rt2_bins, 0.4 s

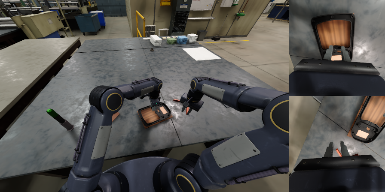R 361 -331 172, 1 1 -100, 77 64 1, 24. L 481 -147 101, -1 0 -100, 100 8 -1, 28. Base. Head -9 46. Camera 52 -15 685, 68 -11 -72, -16 -99 0

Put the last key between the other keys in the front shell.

0 128 128 128 128 128 128 200 143 84 98 128 128 134 202 128 128 128 128 128
